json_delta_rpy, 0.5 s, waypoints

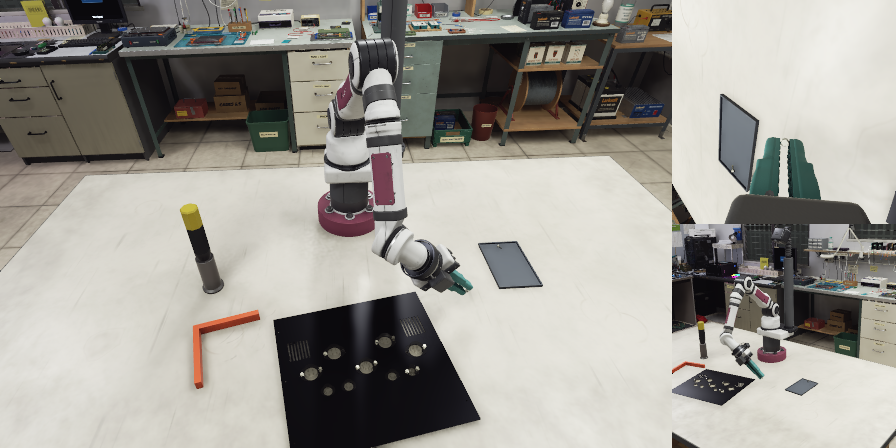R 331 213 68, -25 65 -72, 11 -72 -68, 6. Camera 883 -28 675, -78 -1 -62, 2 100 -3

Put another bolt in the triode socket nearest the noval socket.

{"arm": {"position": {"x": 44.2, "y": -54.6, "z": 0.0}, "rotation": {"roll": -9.0, "pitch": -24.6, "yaw": 32.2}, "grip": 0.00}}
